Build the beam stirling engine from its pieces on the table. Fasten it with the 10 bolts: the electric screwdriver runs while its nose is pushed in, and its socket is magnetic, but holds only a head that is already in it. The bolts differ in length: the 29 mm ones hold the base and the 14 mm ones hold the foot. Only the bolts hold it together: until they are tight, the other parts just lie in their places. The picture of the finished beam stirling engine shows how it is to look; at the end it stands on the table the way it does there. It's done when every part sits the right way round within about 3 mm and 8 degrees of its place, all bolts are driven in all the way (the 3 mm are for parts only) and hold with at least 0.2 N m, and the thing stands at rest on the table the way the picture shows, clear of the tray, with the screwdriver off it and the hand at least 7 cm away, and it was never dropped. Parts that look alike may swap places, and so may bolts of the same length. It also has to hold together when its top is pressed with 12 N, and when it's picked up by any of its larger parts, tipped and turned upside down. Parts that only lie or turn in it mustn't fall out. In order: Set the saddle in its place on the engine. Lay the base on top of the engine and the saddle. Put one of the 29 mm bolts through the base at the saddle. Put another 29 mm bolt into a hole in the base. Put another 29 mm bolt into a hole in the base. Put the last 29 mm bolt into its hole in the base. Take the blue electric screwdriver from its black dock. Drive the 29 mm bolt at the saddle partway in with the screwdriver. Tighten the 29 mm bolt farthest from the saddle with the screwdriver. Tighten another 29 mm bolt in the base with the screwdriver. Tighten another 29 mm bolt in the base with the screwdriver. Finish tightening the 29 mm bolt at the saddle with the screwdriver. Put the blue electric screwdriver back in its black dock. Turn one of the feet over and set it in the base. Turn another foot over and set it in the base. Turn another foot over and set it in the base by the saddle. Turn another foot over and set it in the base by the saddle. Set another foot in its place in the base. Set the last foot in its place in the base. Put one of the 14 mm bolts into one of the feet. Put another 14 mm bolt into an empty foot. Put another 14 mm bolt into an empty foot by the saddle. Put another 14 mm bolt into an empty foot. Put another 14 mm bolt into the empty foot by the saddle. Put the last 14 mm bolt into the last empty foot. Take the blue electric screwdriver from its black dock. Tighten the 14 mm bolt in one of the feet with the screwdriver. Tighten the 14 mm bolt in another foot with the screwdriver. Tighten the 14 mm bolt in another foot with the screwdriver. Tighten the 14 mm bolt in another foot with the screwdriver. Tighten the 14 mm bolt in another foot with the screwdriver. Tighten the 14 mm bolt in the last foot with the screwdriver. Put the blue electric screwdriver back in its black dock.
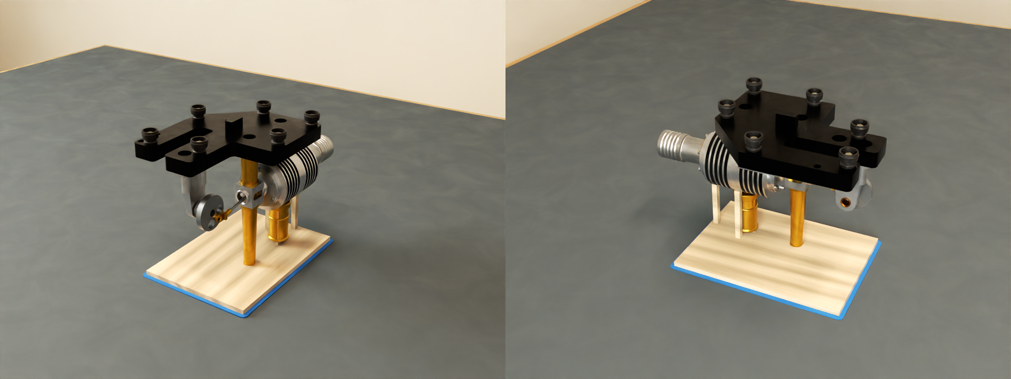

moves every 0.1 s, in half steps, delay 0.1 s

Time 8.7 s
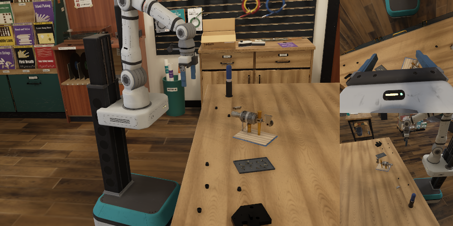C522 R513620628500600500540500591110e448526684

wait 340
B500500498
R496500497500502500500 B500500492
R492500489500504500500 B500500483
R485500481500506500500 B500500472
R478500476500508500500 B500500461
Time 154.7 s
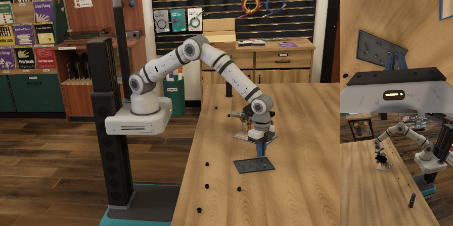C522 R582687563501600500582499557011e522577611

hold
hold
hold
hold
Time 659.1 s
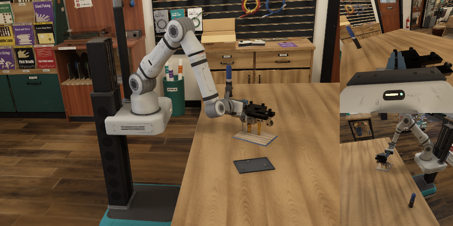C522 R580648628571515569570499428006e507557617

R500502500
hold
R500502500
hold
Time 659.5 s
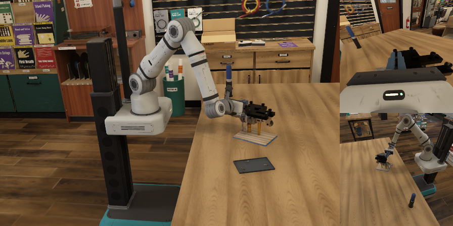C522 R580648628571515569570499428006e508557617

hold
R500500500
hold
R500502500
hold
R500502500
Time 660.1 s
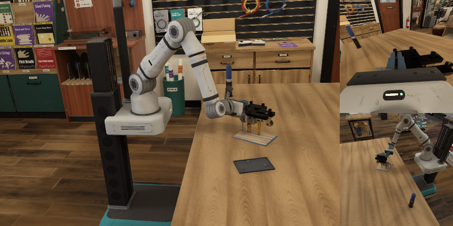C522 R580649628571515569570499428006e508557617

hold
hold
R500502500
hold
hold
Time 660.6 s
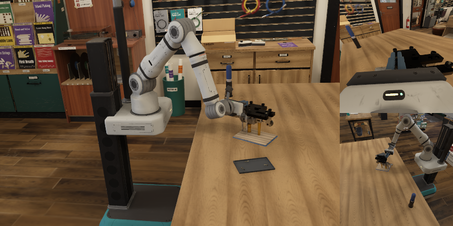C522 R580649628571515569570499428006e508558616

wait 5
R498500501499502498514
hold
R500500500500500500500
hold
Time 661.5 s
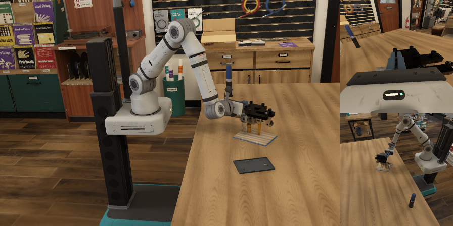C522 R580650628572515568569498428008e508558616

hold
hold
hold
hold
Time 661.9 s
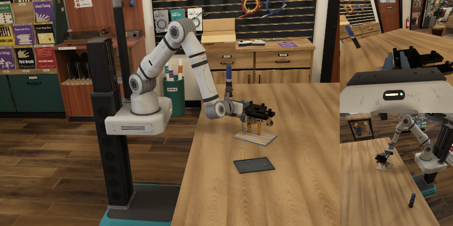C522 R580650628571515568569499428020e508558616

hold
hold
hold
hold
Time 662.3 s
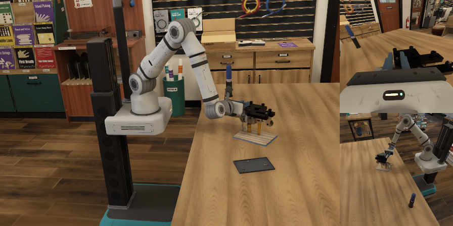C522 R580650628571515568569499428020e508558616

hold
hold
hold
hold
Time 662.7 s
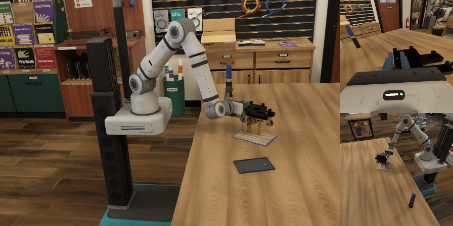C522 R580650628571515568569499428020e508558616

hold
hold
hold
hold
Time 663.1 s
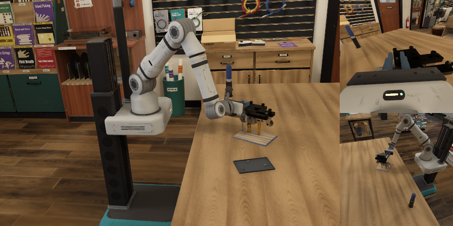C522 R580650628571515568569499428020e508558616

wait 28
R500492500
R500478500
R497470495496496502500
R491470480492488506500
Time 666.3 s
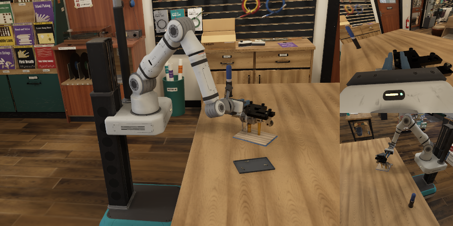C522 R580647628571515568569499428020e508557617

R485482458487476514491
R476496434477462521500
R470510414468452524500
R468518401461450525500
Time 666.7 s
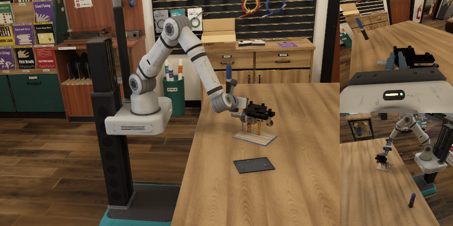C522 R577644618554531578583499444011e504555616

R468522397460448523500
R467526400458448520500
R468532401457448516500
R468538401456448512500
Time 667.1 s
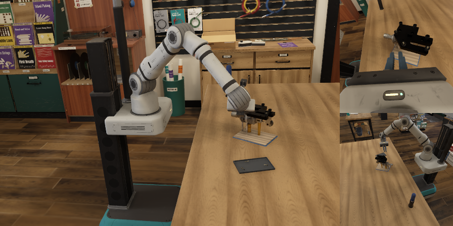C522 R570649598518560578597501477011e507562610

R470546401456448507500
R472554401454450504500
R475558407455450501500
R477562410453448498500
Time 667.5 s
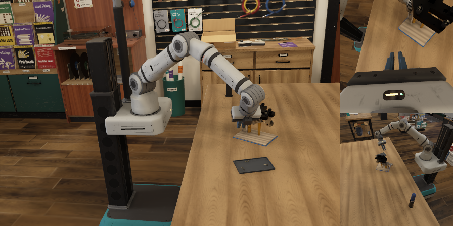C522 R564659577490582557599504511011e512571605

R479570414455448492500
R484574418456450489500
R487576428459454488500
R493574440465458485500
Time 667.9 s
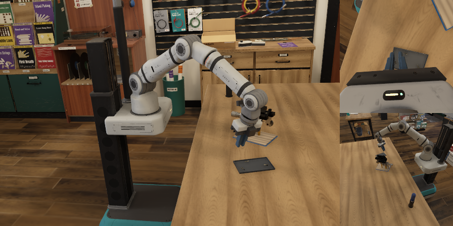C522 R559673559480595524590508542011e514574605

R495566457472466486500
R496552475482478492500
R499540489491488496500
R501528497496494497500
